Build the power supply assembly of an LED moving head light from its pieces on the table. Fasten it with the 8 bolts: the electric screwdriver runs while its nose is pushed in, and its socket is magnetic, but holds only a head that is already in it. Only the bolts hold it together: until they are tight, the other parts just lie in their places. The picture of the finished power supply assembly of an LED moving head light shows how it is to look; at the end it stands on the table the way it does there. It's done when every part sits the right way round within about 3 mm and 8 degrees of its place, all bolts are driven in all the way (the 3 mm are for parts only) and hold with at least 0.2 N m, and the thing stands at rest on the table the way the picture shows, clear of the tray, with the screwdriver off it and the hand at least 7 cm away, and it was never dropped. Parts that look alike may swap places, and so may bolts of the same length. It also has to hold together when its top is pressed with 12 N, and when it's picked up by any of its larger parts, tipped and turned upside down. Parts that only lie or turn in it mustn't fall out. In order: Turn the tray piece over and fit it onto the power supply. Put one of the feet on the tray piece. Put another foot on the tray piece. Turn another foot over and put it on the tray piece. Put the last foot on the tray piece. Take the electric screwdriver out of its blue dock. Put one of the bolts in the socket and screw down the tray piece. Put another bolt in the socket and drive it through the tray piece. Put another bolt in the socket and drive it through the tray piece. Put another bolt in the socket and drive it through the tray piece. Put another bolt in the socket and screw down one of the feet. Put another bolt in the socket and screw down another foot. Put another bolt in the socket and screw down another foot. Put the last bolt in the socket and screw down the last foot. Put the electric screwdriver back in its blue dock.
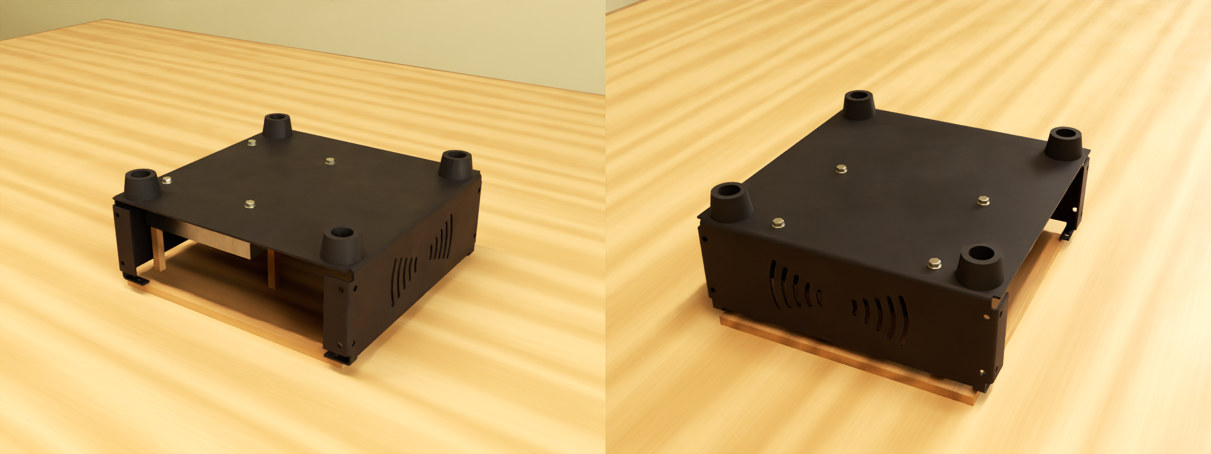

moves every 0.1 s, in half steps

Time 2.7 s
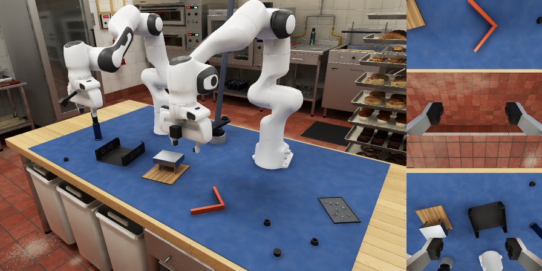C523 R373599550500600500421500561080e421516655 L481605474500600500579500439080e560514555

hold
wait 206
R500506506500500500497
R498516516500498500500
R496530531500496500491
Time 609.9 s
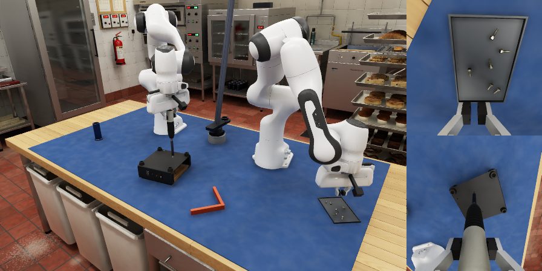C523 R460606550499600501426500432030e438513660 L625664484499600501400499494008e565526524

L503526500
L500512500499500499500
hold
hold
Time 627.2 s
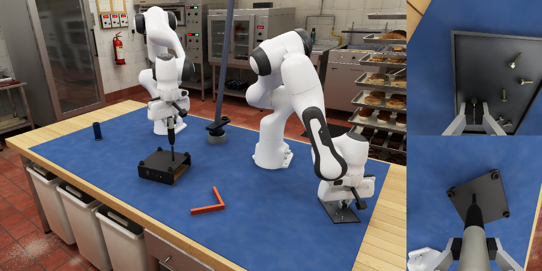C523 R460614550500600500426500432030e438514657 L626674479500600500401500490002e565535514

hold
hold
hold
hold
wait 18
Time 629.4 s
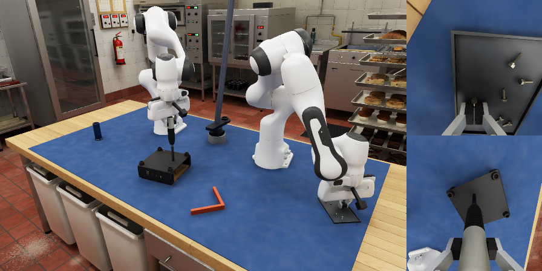C523 R460614550500600500426500432030e438514657 L626674479500600500401500490002e565535514

hold
hold
hold
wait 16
L500498500
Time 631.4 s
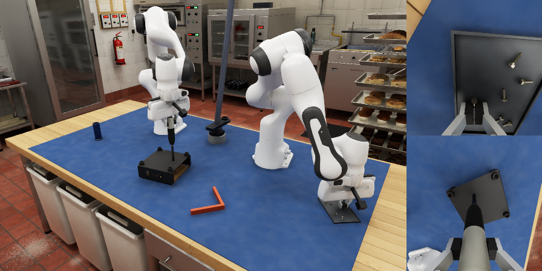C523 R460614550500600500426500432030e438514657 L626674479500600500401500490002e565535514

L499486501501500501500
L490474504501504504500
L463470508504516510500
L435474513507528516500
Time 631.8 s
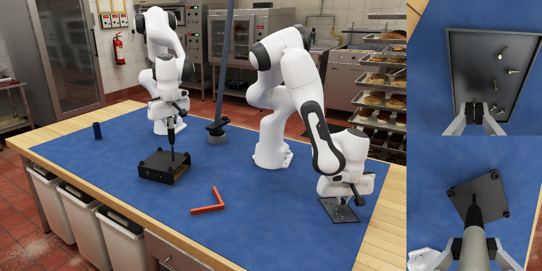C523 R460614550500600500426500432030e438514657 L623670480497600501400497495002e565531519

L412476518509536521500
L403478523509540527500
L399478524508542528500
L396478524506542530500
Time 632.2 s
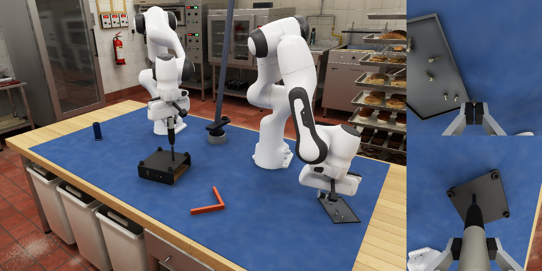C523 R460614550500600500426500432030e438514657 L604665484481598510405479522002e566522530

L393480524503542533500
R500508503 L396480524502542534500
R498496504 L396478524499540534500
R498480504 L398476523498540535500
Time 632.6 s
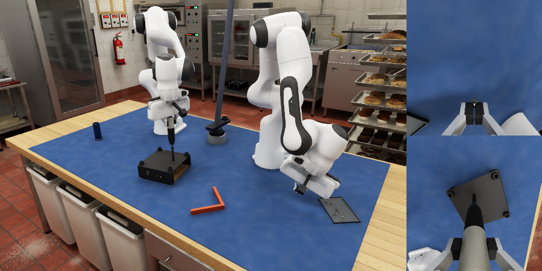C523 R460613550500600500426500432030e438514657 L582661489464591519423459549002e570517539

R499466501 L396476522496538537500
R500452494 L396478522495536538500
R502446482 L396476522492536538500
R503452472 L398476523491534539500
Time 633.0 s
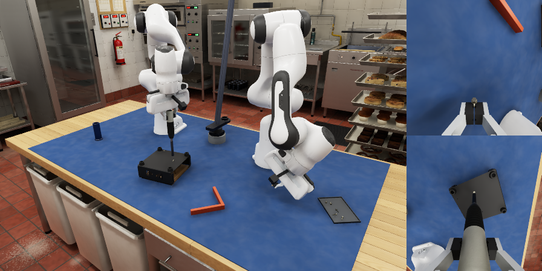C523 R460605549499600501426500432030e438513659 L560656494448581528452445569002e570516543

R505460462 L398476523489532541500
R508466456 L399478524488530539500
R510470455 L399478522486530541500
R511470454 L399478519485528542500
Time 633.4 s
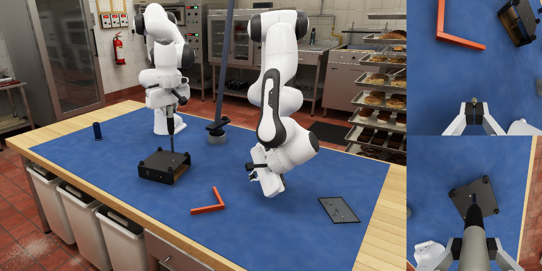C523 R462597540499600501426500432030e438515654 L539651499434567535486444582002e567516544

R510472452 L401478517483526543500
R508472454 L399478516483524543500
R510470455500502500500 L398478517482522545500
R511470456 L395476520482520545500
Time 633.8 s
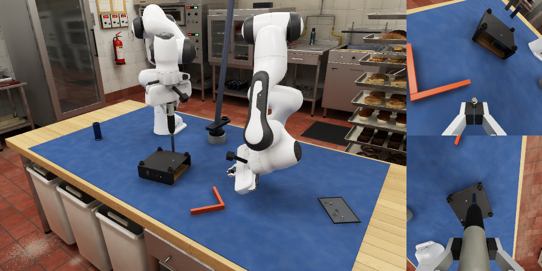C523 R464591530499600501426500433030e437519645 L517647503424550541518456588002e561517541

R509472458 L398476520479518545500
R509474458 L399478522479516545500
R518476458e497526459 L400476520478512546500
R526480458 L400476520478510546500
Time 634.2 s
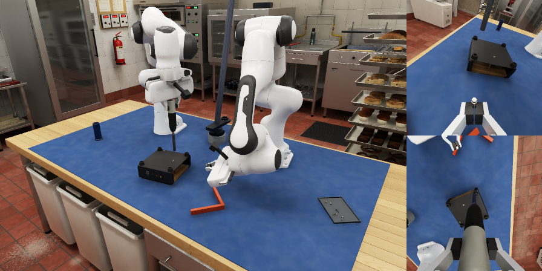C523 R467586521499600501426500433030e437524637 L496642507416531545540480589002e555520539

R533488460 L408480519482508539500
R540496464 L416486522487506529500
R537502473 L436492520492502518500
R530500482 L456498517
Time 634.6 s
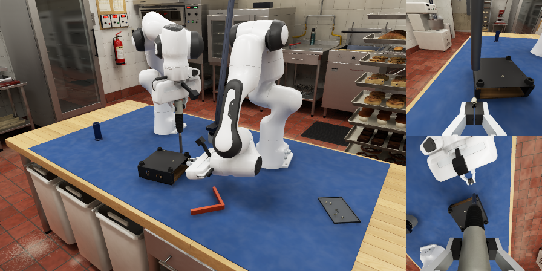C523 R474585514499600501426500433030e440530628 L479638511413518547547499588002e548523537

R516498490499500499500 L477500508
R507498496 L491500503499498501500
hold
hold
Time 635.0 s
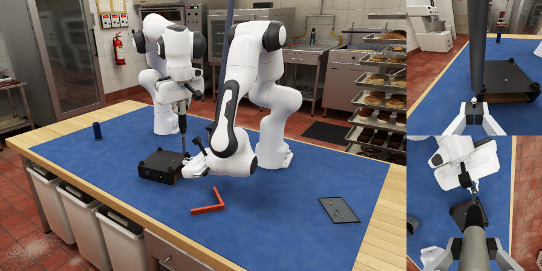C523 R477585513500600501426500433030e440532627 L476638512413517546546500589002e547523538

hold
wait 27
R499502499
R499510499
R497518497
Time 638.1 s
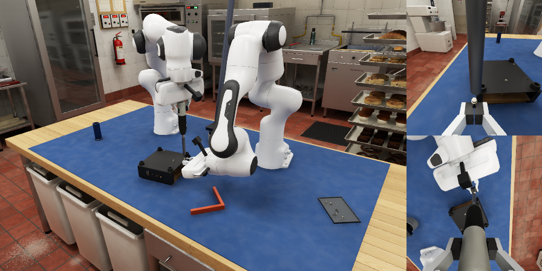C523 R476586513500600501426500433030e440532627 L476638512413517546546500589002e547523538

R497520497
R497516497
R500512500
R500510500
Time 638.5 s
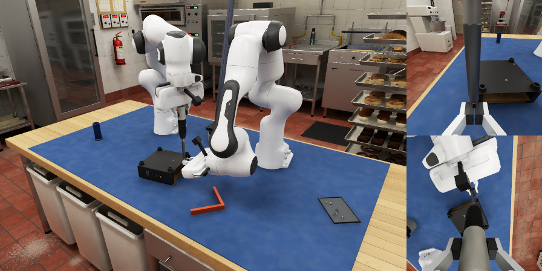C523 R476590512500600501426500433030e440532627 L476639512413517546546500589002e547523538

R500508500
R500508500500494500500
R501504499500480500500
R501502499500470500500
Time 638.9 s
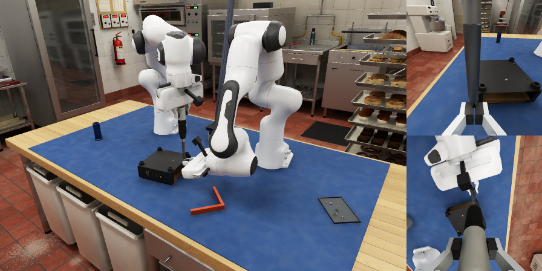C523 R476590512500600501432500426030e440532626 L476639512413517546546500589002e547524538

R503502500500466500500
R503502503500464500500
R501502504500464500500
R496502504500464500500 L500498500
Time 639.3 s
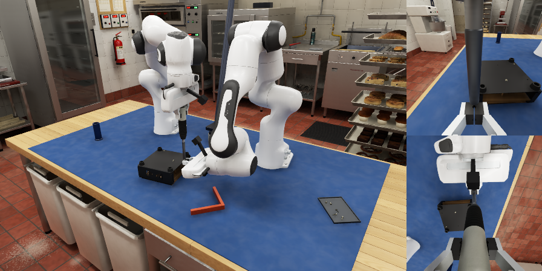C523 R476590513499600500454500411030e439532626 L476638513413517546546500589002e547523538

R494498500500466500500
R496498496501466501500
R500500494501466501500
R502500496499466501500
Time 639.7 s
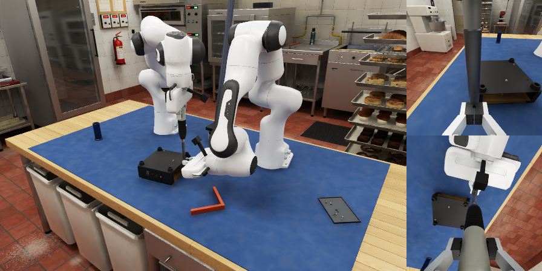C523 R476590512500600501479501402030e438533626 L476638512413517546546500589001e547523538

R504500499499464501500
R503500503499464501500
R498500504499466499500
R497500503499466499500
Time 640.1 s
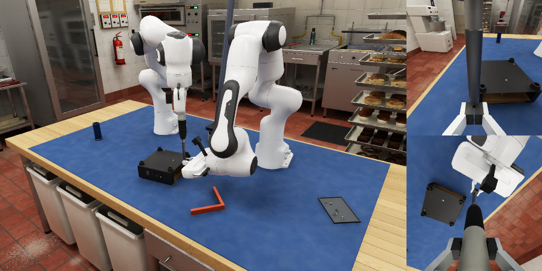C523 R476590512500600500505500400030e437532626 L476638513413517546546500589001e547523538

R497500500500466500500
R500500497501464501500
R500500497501466501500
R501500499499460501500
